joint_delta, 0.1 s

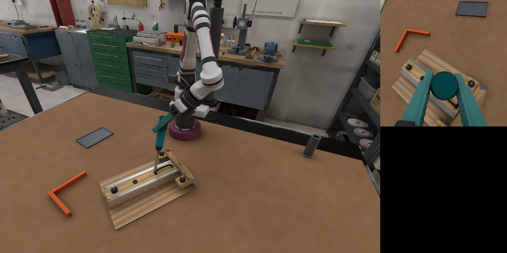R joints -36 14 118 -65 84 -52, 314 40 230, 18 -64 -75, -97 -1 -23, 34. Camera 785 337 599, -78 -30 -55, -39 92 4

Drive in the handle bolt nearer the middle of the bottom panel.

R522505474512508451491
